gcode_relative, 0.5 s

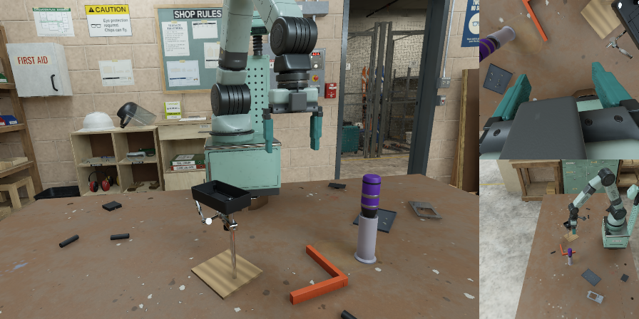R 367 85 281, -1 0 -100, 1 -100 0, 94. Camera 917 -73 391, -97 7 -24, 8 100 -4

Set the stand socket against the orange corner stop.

G91 G1 X21.5 Y-81.1 Z-5.6 A0.2 B0.0 C17.4 S94.0
